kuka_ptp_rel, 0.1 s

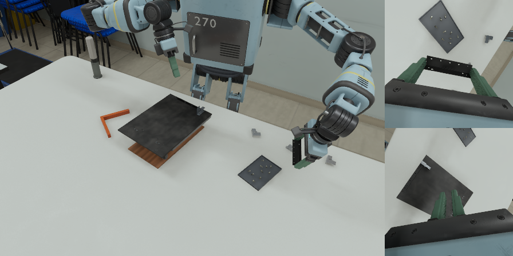R joints 90 36 -71 120 -101 83 -42, 413 -60 306, 17 36 -92, 81 48 34, 14. L joints 88 53 -87 65 -76 89 -70, 489 407 150, -25 -27 -93, -95 -14 29, 96. Torso joints 492. Base. Camera 1220 262 826, -71 -22 -67, -32 95 3

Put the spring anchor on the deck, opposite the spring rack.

R: PTP_REL {A1 0.32, A2 -2.66, A3 -0.30, A4 -1.18, A5 -1.32, A6 -1.07, A7 -2.44}
L: PTP_REL {A1 -0.02, A2 -0.86, A3 0.89, A4 0.89, A5 1.65, A6 1.12, A7 -0.82}
L: GRIP(86.3)
